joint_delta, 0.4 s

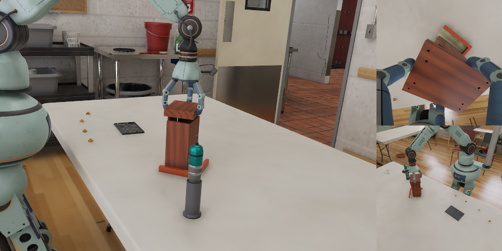R joints 28 39 90 3 47 104, 491 -259 204, 0 1 -100, -70 -71 -1, 100, tips 0 -53 147, 51 31 147, -52 33 147. Torso joints 321. Base. Camera -101 -1245 494, 50 81 -29, 86 -51 6

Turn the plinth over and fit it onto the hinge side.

R503499502499498498485t499513499i453485489m548487490 B500500500
